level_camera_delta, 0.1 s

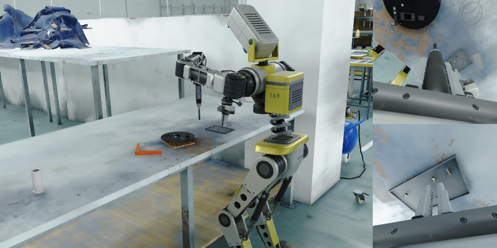R 203 617 2143, -16 98 -10, 53 0 -85, 10. L 58 417 2035, 1 100 0, 14 -1 99, 30. Base. Camera 649, -1 27 96, 100 3 0

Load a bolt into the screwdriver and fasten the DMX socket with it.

R500511500500503500500 L500499500500500500490 B500500500
